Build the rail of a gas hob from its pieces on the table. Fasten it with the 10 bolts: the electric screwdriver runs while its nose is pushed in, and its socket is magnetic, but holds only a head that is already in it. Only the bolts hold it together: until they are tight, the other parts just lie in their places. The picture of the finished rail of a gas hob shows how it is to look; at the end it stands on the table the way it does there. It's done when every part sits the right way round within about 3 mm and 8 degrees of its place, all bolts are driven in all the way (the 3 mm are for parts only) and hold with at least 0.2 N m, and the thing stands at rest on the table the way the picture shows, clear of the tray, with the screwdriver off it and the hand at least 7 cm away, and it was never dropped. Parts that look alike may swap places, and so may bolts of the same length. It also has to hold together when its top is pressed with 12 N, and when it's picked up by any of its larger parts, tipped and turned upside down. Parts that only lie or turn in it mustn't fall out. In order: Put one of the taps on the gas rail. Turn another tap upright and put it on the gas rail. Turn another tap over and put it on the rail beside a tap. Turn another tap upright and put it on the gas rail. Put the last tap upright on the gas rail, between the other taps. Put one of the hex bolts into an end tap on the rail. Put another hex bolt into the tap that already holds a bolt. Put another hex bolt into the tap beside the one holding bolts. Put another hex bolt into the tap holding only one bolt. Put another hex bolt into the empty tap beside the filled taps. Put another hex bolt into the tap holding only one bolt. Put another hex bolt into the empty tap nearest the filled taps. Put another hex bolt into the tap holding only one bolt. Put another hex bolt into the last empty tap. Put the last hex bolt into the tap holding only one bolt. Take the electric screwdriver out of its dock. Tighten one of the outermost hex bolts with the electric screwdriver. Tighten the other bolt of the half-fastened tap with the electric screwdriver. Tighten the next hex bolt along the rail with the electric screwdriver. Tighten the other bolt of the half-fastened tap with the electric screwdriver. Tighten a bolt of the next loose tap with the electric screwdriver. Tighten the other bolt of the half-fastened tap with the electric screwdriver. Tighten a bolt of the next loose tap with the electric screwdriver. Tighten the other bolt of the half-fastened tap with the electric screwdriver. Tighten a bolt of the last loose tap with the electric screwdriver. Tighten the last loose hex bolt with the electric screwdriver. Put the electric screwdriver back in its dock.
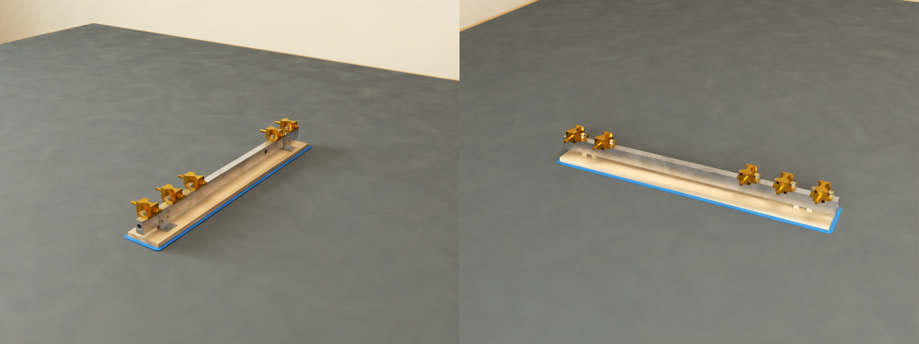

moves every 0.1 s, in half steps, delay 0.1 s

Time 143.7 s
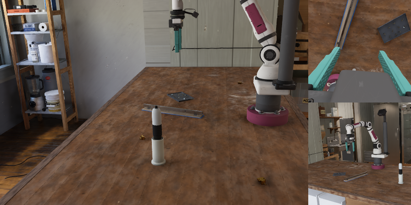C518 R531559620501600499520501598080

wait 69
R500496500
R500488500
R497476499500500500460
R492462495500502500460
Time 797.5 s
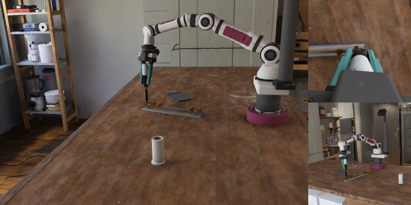C518 R490597616486597480419501558030

R504506507
R503506505
R503504501
hold
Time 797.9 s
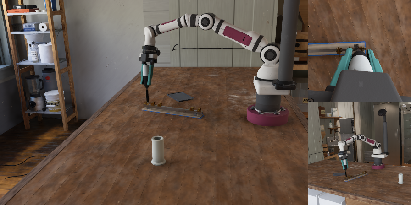C518 R491598617486597480419501558030

R500500500
hold
hold
hold
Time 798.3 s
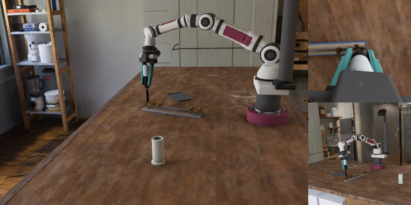C518 R491599617486597480419501558030

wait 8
R499498498
hold
hold
hold
hold
hold
hold
hold
R500500500
R500502500
R500504500
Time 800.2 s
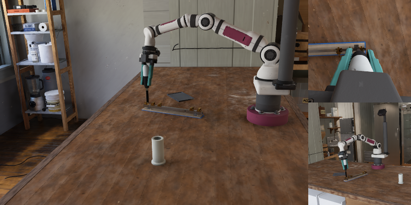C518 R491599617486597480419501558030

hold
R500502500
hold
hold
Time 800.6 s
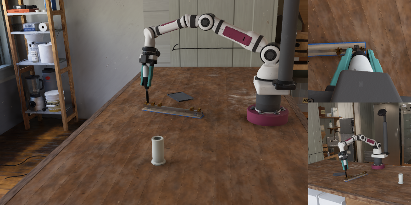C518 R491599617486597479419501558030

R501500502
hold
hold
R500502500
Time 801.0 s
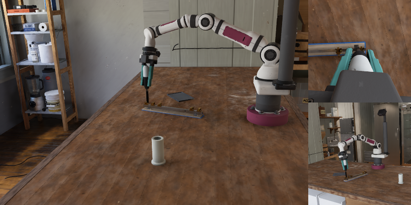C518 R491599617486597479419501558030

hold
hold
hold
hold
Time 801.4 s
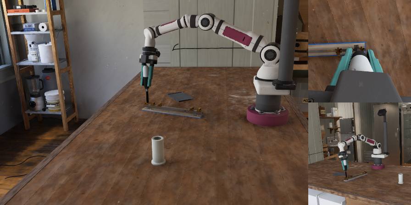C518 R491600617486597479419501558030

hold
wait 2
R501500502
hold
hold
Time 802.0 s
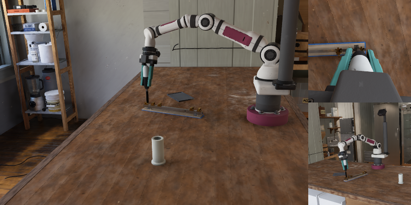C518 R491599617486597479419501558030

hold
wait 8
R500502500
R500506500
hold
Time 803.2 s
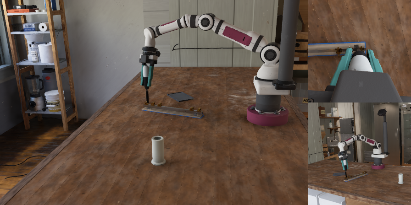C518 R491599617486597479419501558030

R501506502
hold
R501506502
hold
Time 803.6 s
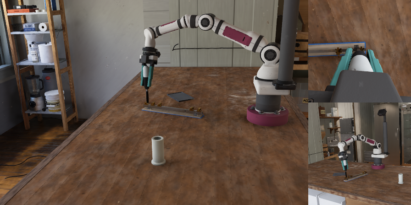C518 R491600617486597479419501558030

hold
R500506500
R500508500
hold
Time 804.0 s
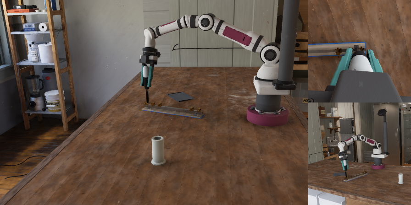C518 R491600617486597479419501558030

R501506502
hold
R501506502
hold
R501508502
hold
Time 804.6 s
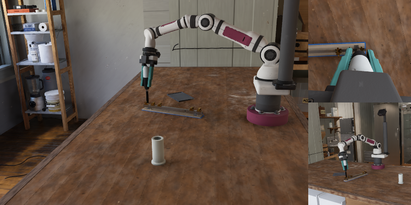C518 R491600617486597479419501558030

hold
R501506502
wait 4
R501504502
R501500502502500499500
R501494502
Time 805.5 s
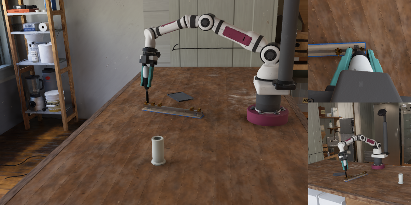C518 R491600617486597479419501558030

R501492502500500500500
R500490500
R500484500
R500484500
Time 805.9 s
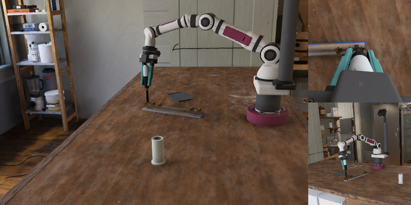C518 R491598617486597479419501558030

R500486500
R499488498
R497492495502500499500
R496496493
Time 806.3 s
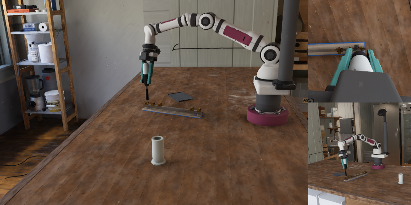C518 R491596617486597479419501558030

R497498495
hold
hold
hold
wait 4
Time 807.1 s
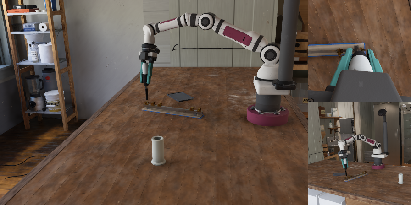C518 R490596616486597479419501558030

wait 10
R503500501
R505502504
R504508507
R503512505
R502512503
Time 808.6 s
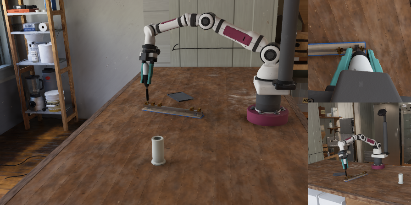C518 R491597617486597479419501558030

R501508502
R500504500
hold
hold
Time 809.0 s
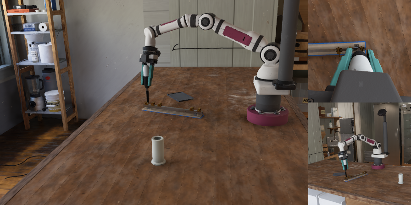C518 R491599617486597479419501558030

hold
hold
hold
R500500500
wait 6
R500500500
hold
R500500500
R500500500
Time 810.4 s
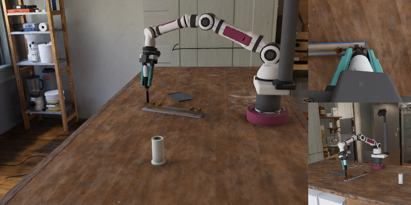C518 R491599617486597479419501558030

hold
R500502500
hold
hold
hold
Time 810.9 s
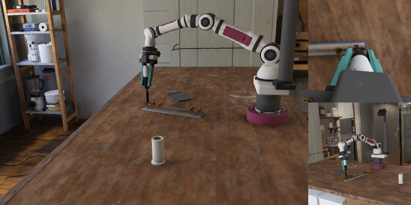C518 R491599617486597479419501558030

R500502500
hold
hold
hold
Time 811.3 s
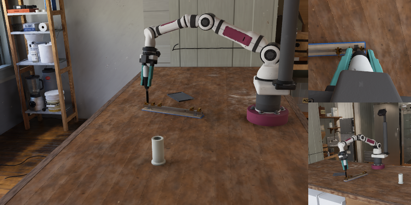C518 R491599617486597479419501558030

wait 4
R500504500
R500508500
hold
R502508499
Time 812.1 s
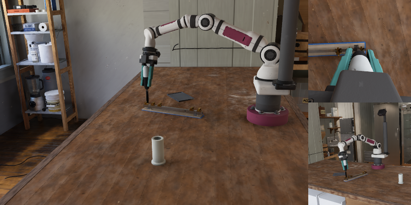C518 R491600617486597479419501558030

R502508499
R501508502
R501508502
hold
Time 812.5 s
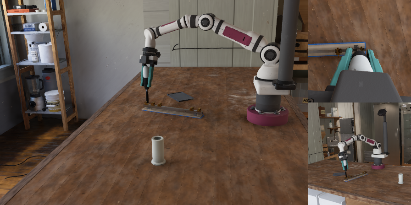C518 R491600617486597479419501558030

R502510499
hold
hold
hold
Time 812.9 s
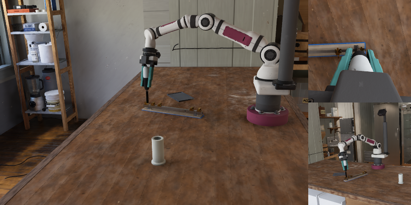C518 R491601617486597479419501558030

R501510502
hold
hold
hold
hold
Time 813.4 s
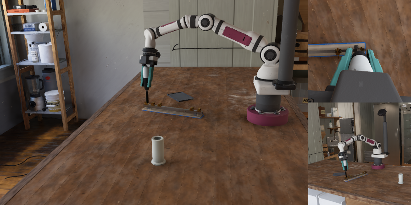C518 R491601617486597479419501558030

hold
hold
R503508501
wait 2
R501510502
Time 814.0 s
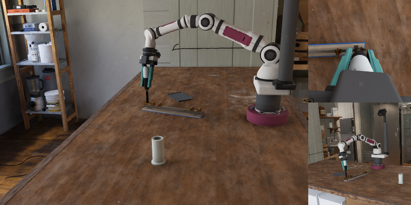C518 R491601617485597479419501558030

hold
hold
hold
hold
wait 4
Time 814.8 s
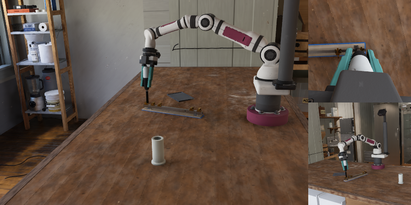C518 R491601617486597478419501558030

hold
hold
hold
R503510501
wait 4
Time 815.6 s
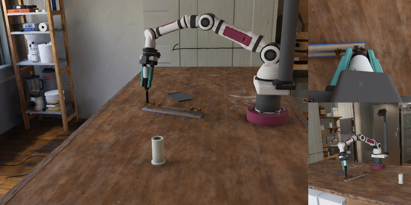C518 R491601617485597479419501558030

hold
hold
hold
R503504501
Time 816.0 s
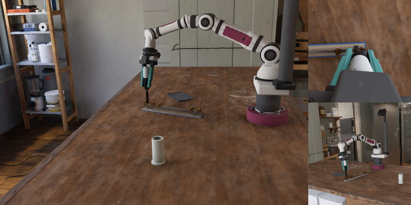C518 R491601617485597479419501558030

R503500501500500500500
R503496501
R501494502
R501490502
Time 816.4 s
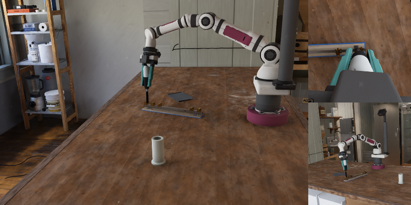C518 R491600617485596478419500558030

R500486500
R500482500
R500482500
R498488497502500499500
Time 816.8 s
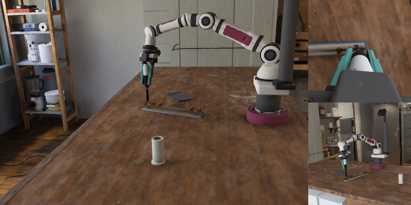C518 R491597617485597479419501558030

R495494492
hold
hold
hold
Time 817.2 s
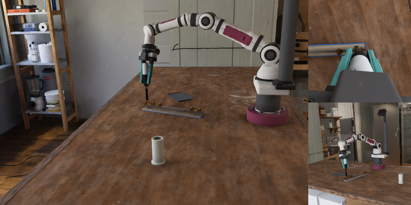C518 R491596616486597479419501558030

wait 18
R502500503
R503504505
R502508506
R500512504
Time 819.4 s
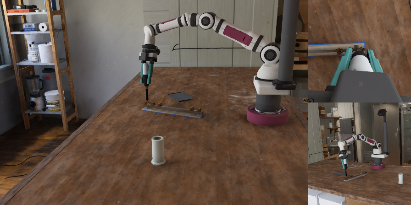C518 R491597617486597479419501558030

R501510502
hold
R500500500
R500500500
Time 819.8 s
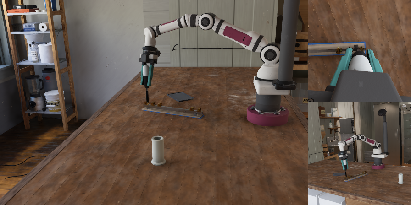C518 R491599617486597479419501558030

hold
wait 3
R500500500
R500502500
R500504500
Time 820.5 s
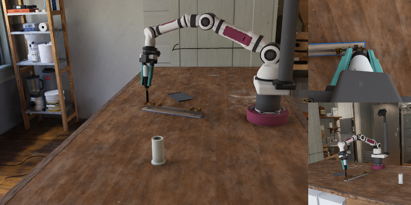C518 R491599617486597479419501558030

hold
R500502500
hold
hold
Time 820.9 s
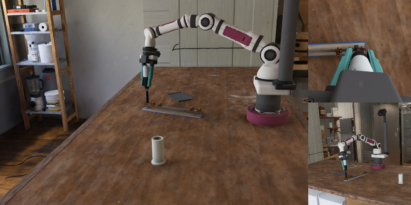C518 R491600617486597479419501558030

R501502502
hold
hold
R500504500
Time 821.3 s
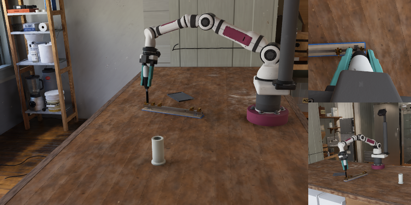C518 R491600617486597479419501558030

hold
hold
R501502502
hold
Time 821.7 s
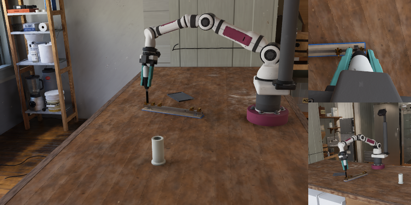C518 R491600617486597479419501558030

hold
hold
R501502502
R502502503
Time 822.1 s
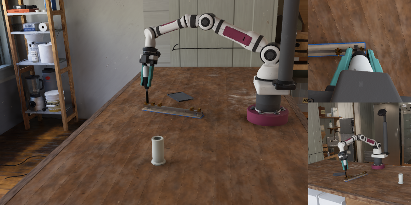C518 R491600617485597479419501558030

hold
R501500502
hold
hold
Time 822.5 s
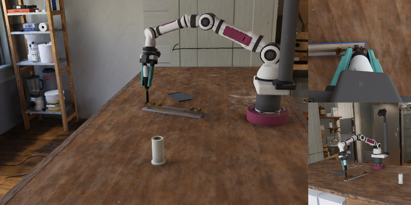C518 R491600617486597479419501558030

hold
hold
hold
hold
hold
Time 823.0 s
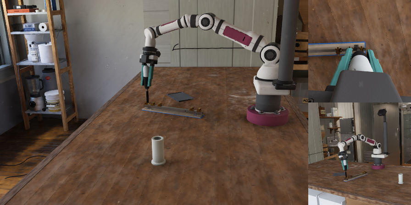C518 R491600617486597479419501558030

hold
R501502502
R501504502
R500506500
R500506500
hold
R501506502
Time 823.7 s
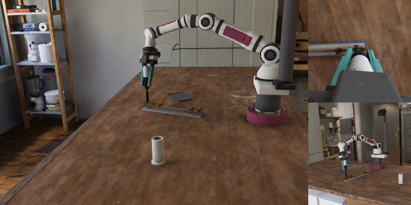C518 R491600617485597479419501558030

R501508502
hold
hold
hold
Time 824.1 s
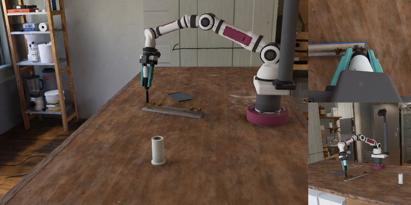C518 R491600617485597479419501558030

R501506502
hold
R501508502
hold
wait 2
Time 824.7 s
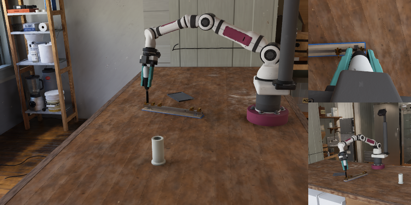C518 R491600617485597479419501558030

hold
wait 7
R501508502
hold
hold
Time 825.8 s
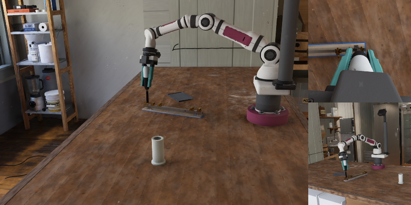C518 R491600617485597478419501558030

R501508502
hold
hold
R502508503
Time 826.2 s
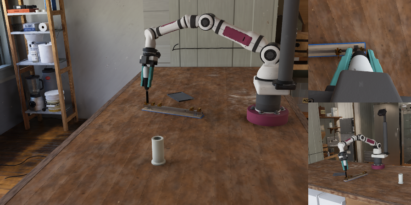C518 R491601617485596478419501558030

hold
hold
hold
hold
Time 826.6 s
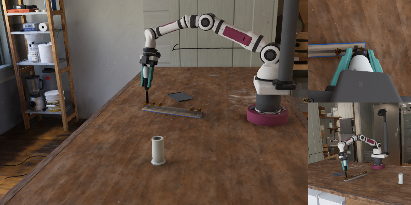C518 R491601617485596478419501558030

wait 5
R501504502502500499500
R501498502
R501494502
R501492502502500499500
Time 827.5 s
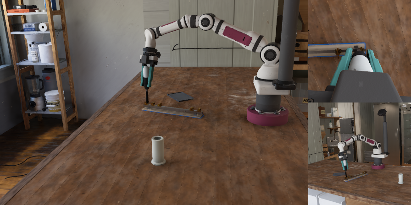C518 R491600617485596478419501558030

R500488500
R499484498
R499484498
R501486497
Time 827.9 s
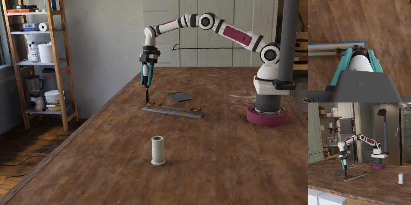C518 R491598617485597479419501558030

R498492494
R496498493502500499500
hold
R499498498
